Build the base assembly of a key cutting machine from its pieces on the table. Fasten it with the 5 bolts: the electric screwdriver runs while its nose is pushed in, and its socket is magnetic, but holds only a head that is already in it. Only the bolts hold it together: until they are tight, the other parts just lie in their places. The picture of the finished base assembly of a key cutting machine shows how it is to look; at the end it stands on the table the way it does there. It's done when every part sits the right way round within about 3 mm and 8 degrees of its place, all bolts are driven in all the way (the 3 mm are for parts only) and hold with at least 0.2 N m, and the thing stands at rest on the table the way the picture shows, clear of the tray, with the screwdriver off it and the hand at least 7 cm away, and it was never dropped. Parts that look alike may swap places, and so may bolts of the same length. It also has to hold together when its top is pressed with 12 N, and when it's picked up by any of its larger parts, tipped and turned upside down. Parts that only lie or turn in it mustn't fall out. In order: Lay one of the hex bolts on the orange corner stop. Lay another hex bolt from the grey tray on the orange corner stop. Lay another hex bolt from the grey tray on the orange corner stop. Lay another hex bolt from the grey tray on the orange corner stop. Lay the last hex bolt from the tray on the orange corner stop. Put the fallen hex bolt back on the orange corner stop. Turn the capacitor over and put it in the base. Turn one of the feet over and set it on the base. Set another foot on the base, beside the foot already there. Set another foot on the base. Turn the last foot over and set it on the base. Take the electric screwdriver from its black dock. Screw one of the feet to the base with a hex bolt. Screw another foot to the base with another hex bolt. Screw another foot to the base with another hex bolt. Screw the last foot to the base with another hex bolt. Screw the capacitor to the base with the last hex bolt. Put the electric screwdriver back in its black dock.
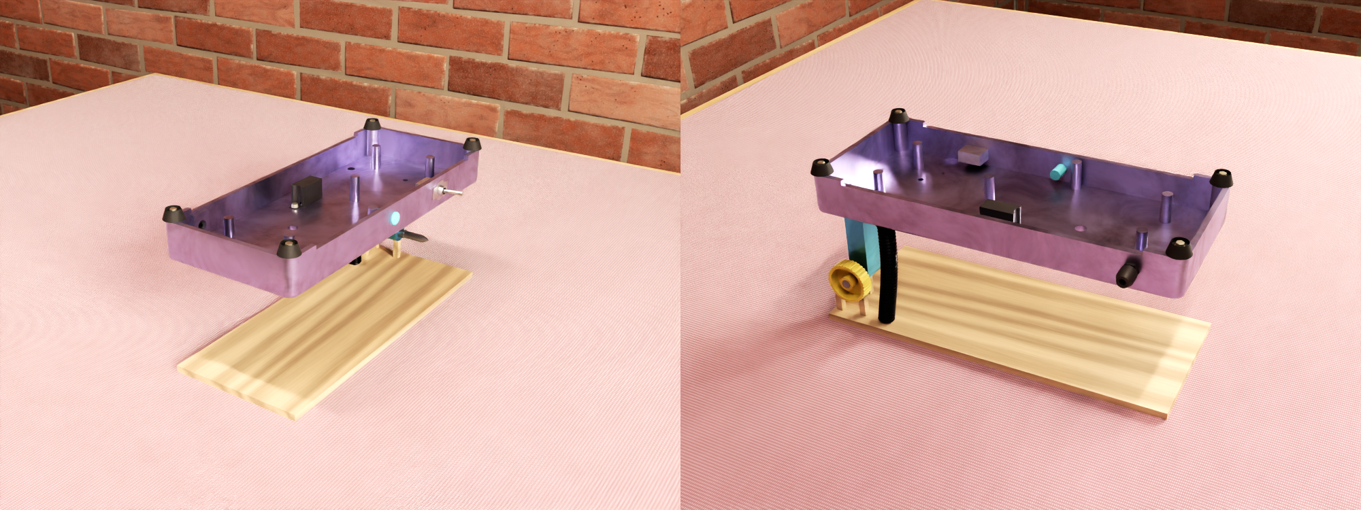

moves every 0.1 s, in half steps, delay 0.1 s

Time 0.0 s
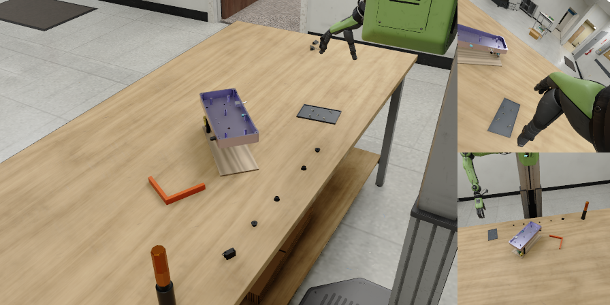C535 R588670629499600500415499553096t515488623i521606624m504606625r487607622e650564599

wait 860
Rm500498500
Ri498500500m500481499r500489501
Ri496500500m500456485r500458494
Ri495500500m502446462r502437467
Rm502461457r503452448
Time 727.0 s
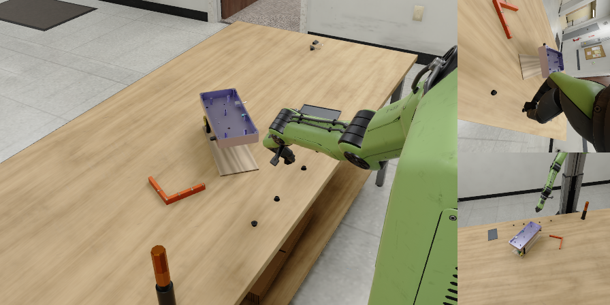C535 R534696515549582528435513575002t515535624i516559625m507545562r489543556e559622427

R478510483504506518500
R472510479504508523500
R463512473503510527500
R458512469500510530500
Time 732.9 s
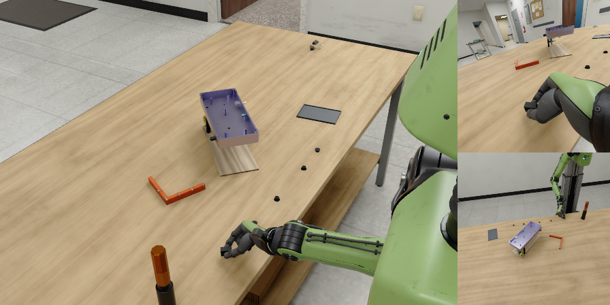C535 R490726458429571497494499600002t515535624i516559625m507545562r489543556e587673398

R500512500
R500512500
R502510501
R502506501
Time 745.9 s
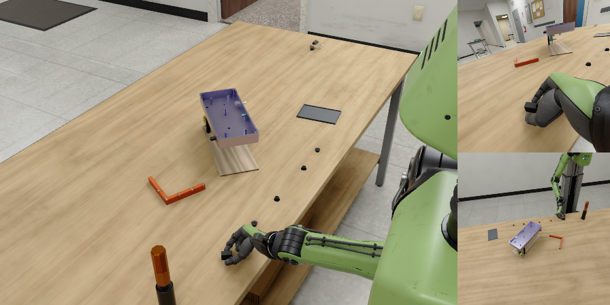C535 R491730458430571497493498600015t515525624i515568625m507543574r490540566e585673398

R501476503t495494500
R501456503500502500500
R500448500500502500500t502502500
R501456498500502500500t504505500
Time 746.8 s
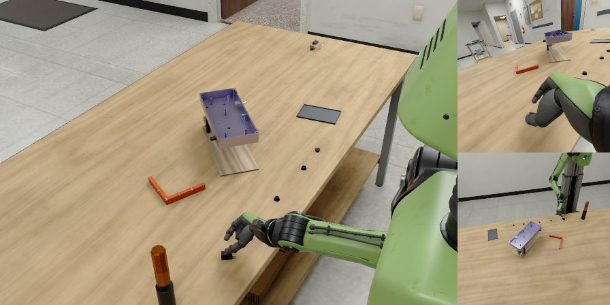C535 R491719458430571498495498600016t514525625i515568625m507543574r490540566e590671400

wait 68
R500496500t501496500i500505500
R499482504503500499500t501494500i500507500
R495468507504502495500
R489458513507502488500
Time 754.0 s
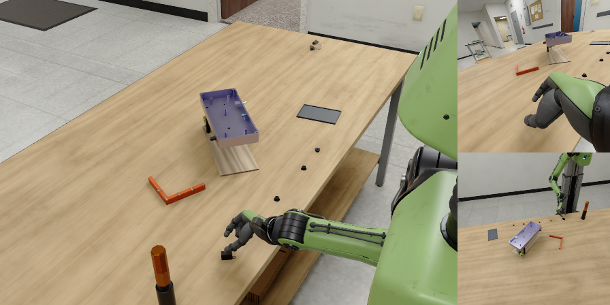C535 R491717459430572499496497600023t515520625i515574625m507543574r490540566e590670401

R483454522511500481500
R484452526514498475500t500499500
R486450527513498471500
R490448526512498468500
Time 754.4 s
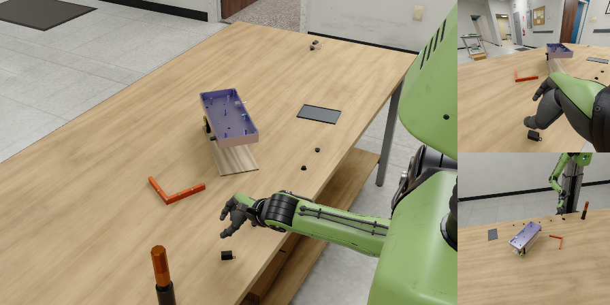C535 R488707464443582505494489599025t515519625i515575625m506543574r490540566e586669405

R494446523512498468500
R497444520510498467500
R499444519508498467500
R505440515506496466500
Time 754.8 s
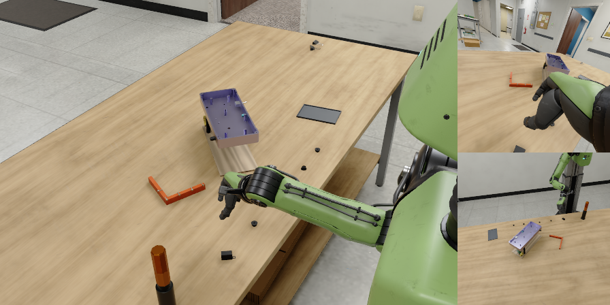C535 R488696469464593512489483598026t515518625i515575625m506543574r490540566e577668411

R511438511506496466500
R515434506504496467500
R516434502499496468500
R518438498497496469500
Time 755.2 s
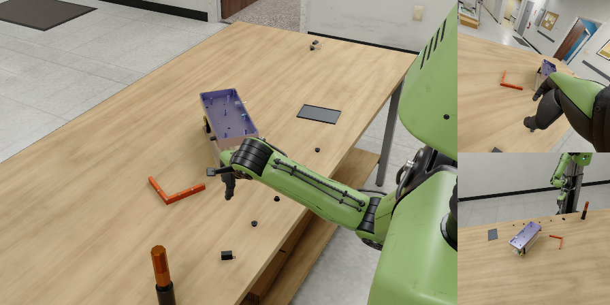C535 R492682471488598514482484597026t515518625i515575625m506543574r490540566e569664416

R519444494496494471500
R520448492496494475500
R520454492495496479500
R518462492496496482500
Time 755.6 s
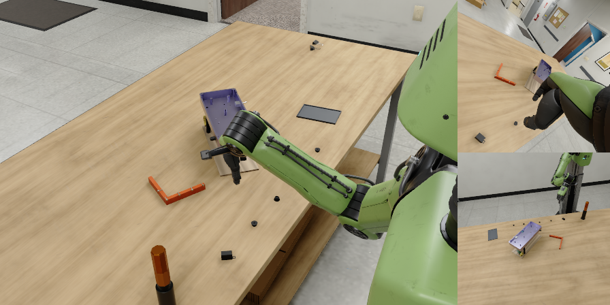C535 R497670470507599511476491597026t515518625i515575625m506543574r490540566e561660421

R514470492497496486500
R508484496496498492500
hold
R500500500
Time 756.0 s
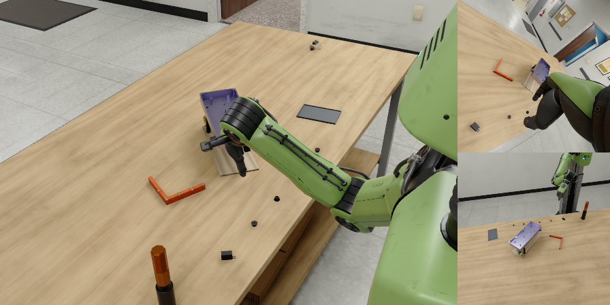C535 R500665468516598509473495596026t515518625i515575625m506543574r490540566e558658423

hold
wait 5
R498500499 B500500504
R493500497499498502500 B500500510
R484498492499494502500 B500500517
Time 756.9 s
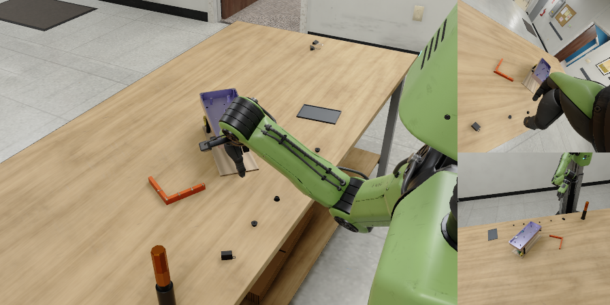C535 R498665468515598509472496596026t515518625i515575625m506543574r490540566e557658423

R478498490497494501500 B500500523
R476498489497494501500 B500500528
R479500488497492501500 B500500534
R481500489497492501500 B500500540
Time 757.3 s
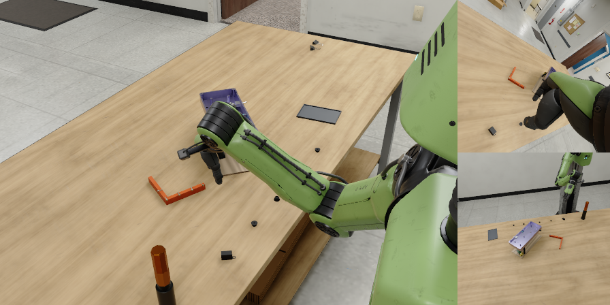C535 R483665460513599509461497592026t515518625i515575625m506543574r490540566e547658421

R480498486497494503500 B500500545
R480498486499494504500 B500500549
R481500487499494502500 B500500555
R484500486497494501500 B500500559
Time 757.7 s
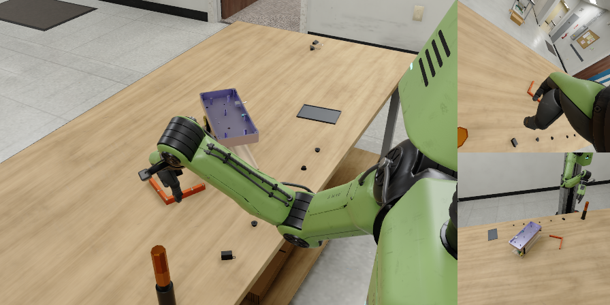C535 R460665444509599509444498583026t515518625i515575625m506543574r490540566e530659415

R486500486497494501500 B500500564
R486500486497494501500 B500500567
R488498485497494501500 B500500571
R490498486 B500500574
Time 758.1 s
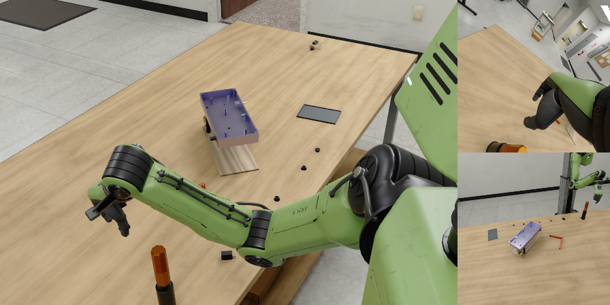C535 R434665417507599509425499567026t515518625i515575625m506543574r490540566e510660404

R492498488497496501500 B500500577
R492500488499496502500 B500500580
R494500487500496500500 B500500582
R498500489498496499500 B500500583
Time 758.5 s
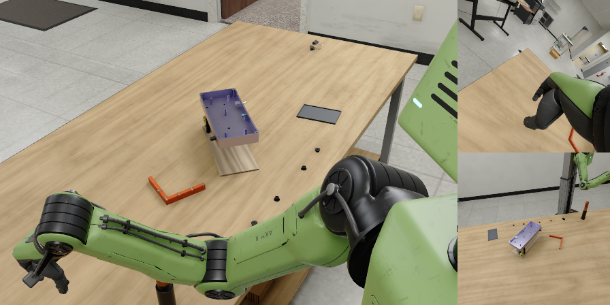C535 R413665381503599510410499544026t515518625i515575625m506543574r490540566e491660387

R498500493 B500500584
R500498496 B500500584
B500500584
R501500496 B500500585
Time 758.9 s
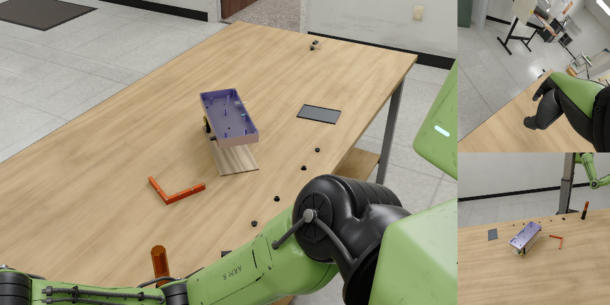C535 R402665339501600510402500519026t515518625i515575625m506543574r490540566e475660365

B500500584
R500500500 B500500583
R500498504 B500500581
R500498506 B500500579
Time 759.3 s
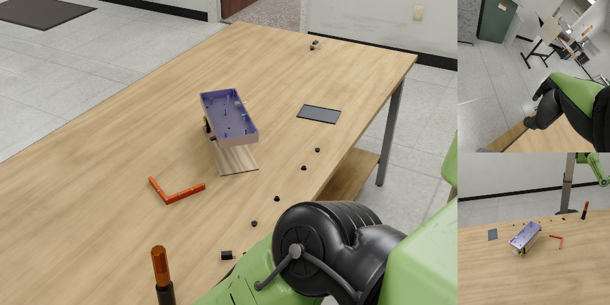C535 R402665297499600510400500493026t515518625i515575625m506543574r490540566e466660340

R499500508500502500500 B500500576
R499500508500502500500 B500500574
R498500510502502501500 B500500570
R497500514501504503500 B500500566
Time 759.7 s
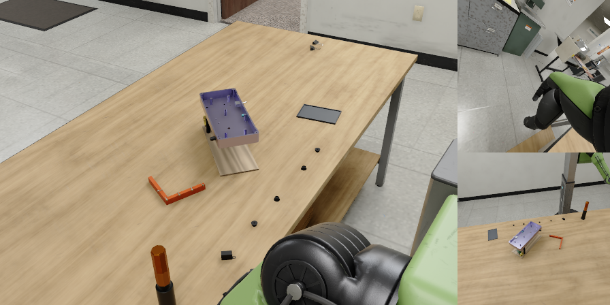C535 R411665262496599510404499472026t515518625i515575625m506543574r490540566e463660318

R494500515501506503500 B500500562
R494500515 B500500557
R493500514502504501500 B500500553
R492500516502506501500 B500500548
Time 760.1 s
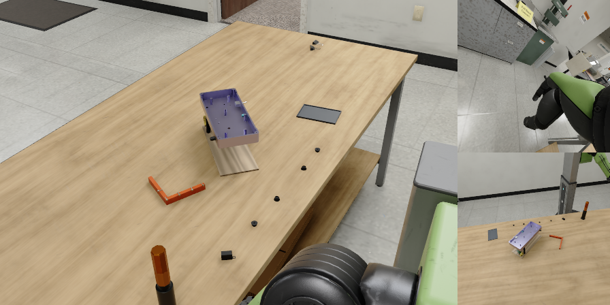C535 R422665237493599510410498457026t515518625i515575625m506543574r490540566e464660301

R491500518501506503500 B500500543
R489500517501506503500 B500500537
R489500519501506503500 B500500532
R489500519501506503500 B500500526
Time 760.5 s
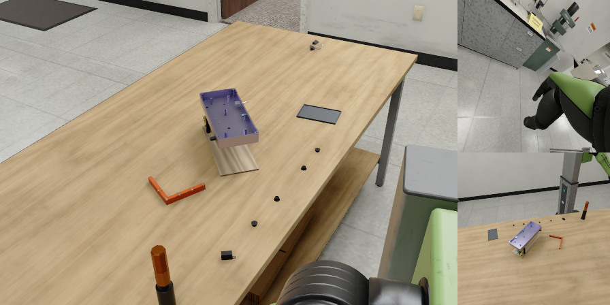C535 R431665223491599510413497450026t515518625i515575625m506543574r490540566e466659290

R487500519501508503500 B500500520
R487500519501508503500 B500500514
R486500520503506503500 B500500508
R486500520503506503500 B499500502
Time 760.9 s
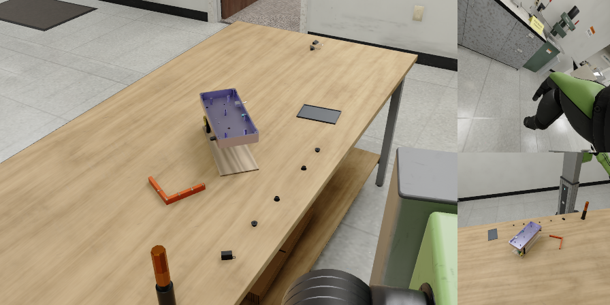C535 R433665220489599511414496450026t515518625i515575625m506543574r490540566e465658287

R487500519501508503500 B495500497
R487500519501508503500 B489500493
R489500519501506503500 B481500488
R490498520501506503500 B474500484
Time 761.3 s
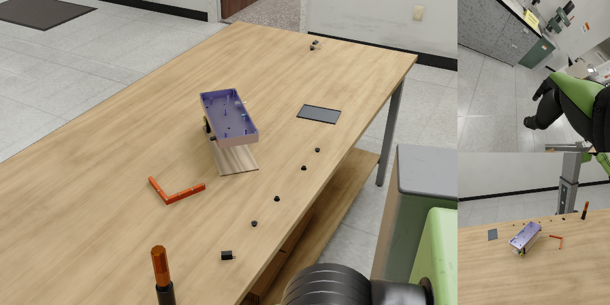C535 R430665228488598514411495456026t515518625i515575625m506543574r490540566e463658293

R492498521501506503500 B468501480
R492500516501504503500 B462501476
R493500514501504503500 B457501475
R496498511 B451501472
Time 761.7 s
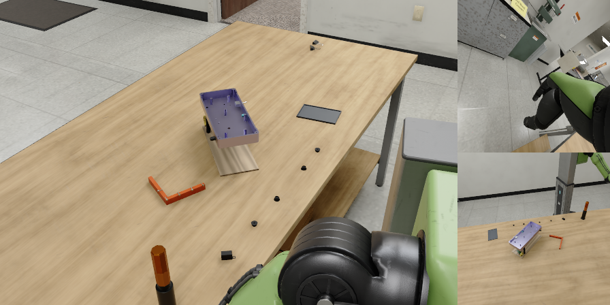C535 R427666255488598516407494465026t515518625i515575625m506543574r490540566e464657315

R496498511502504501500 B446502468
R495498513502504501500 B441502465
R495498513501504503500 B438502464
R498500510 B435502462
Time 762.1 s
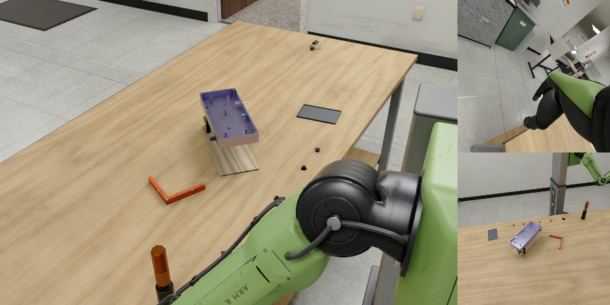C535 R427666295489598519403494477026t515518625i515575625m506543574r490540566e470656348

R499500508501502503500 B432503460
R497498507 B430503458
R499498508500502500500 B429503459
R501498503500502500500 B429503459
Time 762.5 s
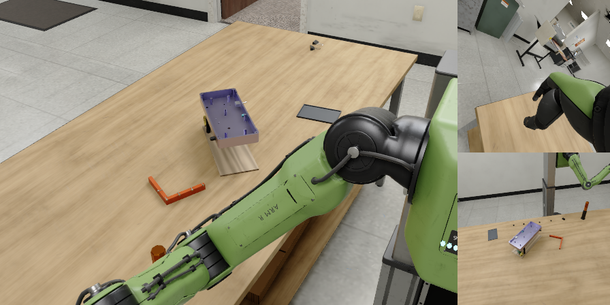C535 R434666344491597521401493491026t515518625i515575625m506543574r490540566e483656390

B429503459
B430503459
B430503460
B432503461
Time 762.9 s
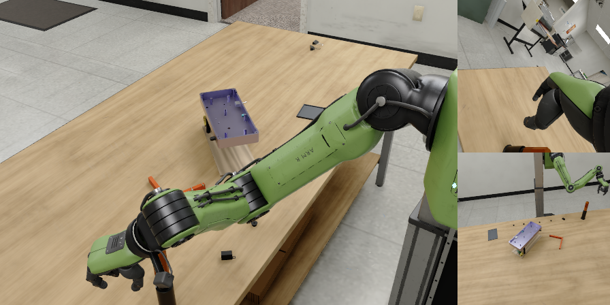C535 R448666390494597522400493505026t515518625i515575625m506543574r490540566e503656429

R503500497 B435502463
R503500493500498500500 B439502465
R500500489500498500500 B444502466
R500500489500498500500 B448502468
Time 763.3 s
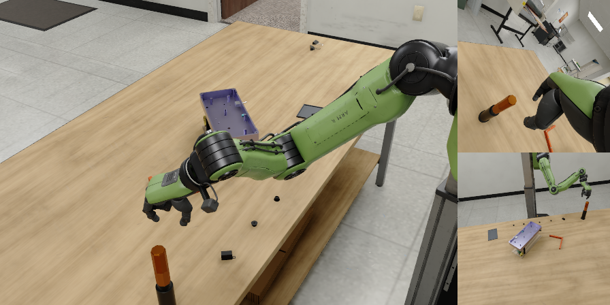C535 R464666425496598522401493514026t515518625i515575625m506543574r490540566e525656463

R500500489498498499500 B452502472
R500498487498496499500 B458501476
R499498485498496499500 B464501480
R499500480498496499500 B470501483
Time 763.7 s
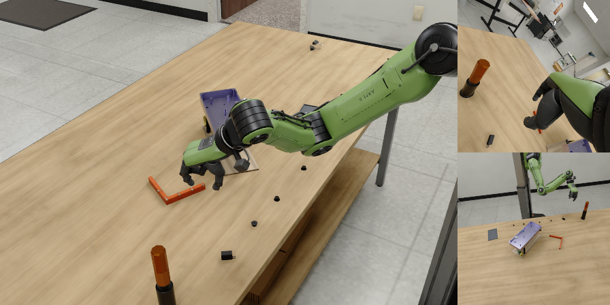C535 R482665454498598521402493521026t515518625i515575625m506543574r490540566e545656485

R498502482499496497500 B476501486
R499500485499496497500 B483501491
R497500484498496499500 B490501495
R496502482498494499500
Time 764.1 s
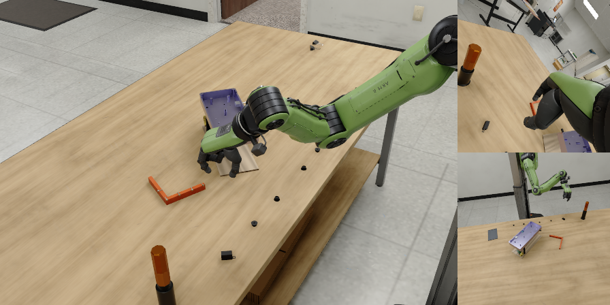C535 R490665463499598519403495522026t515518625i515575625m506543574r490540566e555657493

R497502484
hold
R501500498
R502498501
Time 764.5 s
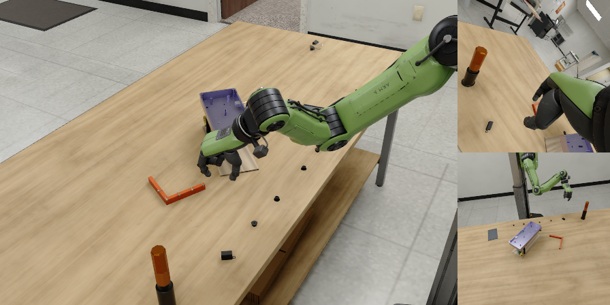C535 R489665460499598518402495519026t515518625i515575625m506543574r490540566e556657492

hold
R499500497500500500500
hold
R501500498
